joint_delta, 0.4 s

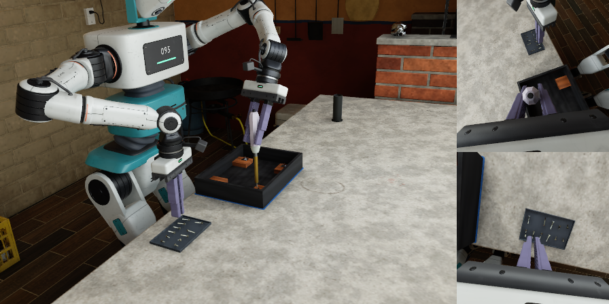R joints 90 69 -109 117 -99 74 45, 380 -316 44, 0 0 -100, 10 -100 0, 8. L joints 114 6 -125 75 -32 52 121, 491 -78 182, -8 -43 -90, -98 21 -1, 28. Torso joints 333. Base. Camera 1050 -1151 637, -48 80 -38, 87 49 -5

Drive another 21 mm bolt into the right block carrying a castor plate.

R480489494484486480500501 L492498496499496491498472 B500500500
